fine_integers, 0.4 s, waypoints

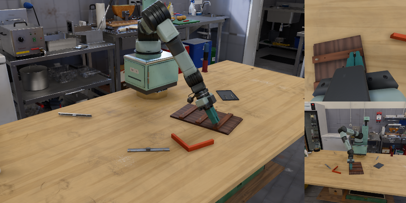R 520 -63 41, 55 13 -83, 22 -98 -1, 6. Camera 1220 -1065 647, -69 60 -40, 66 75 0
51995,-6305,4076,-29138,-3201,-8968,620

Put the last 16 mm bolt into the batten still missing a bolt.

52034,-6381,3839,-29254,-3109,-8901,19
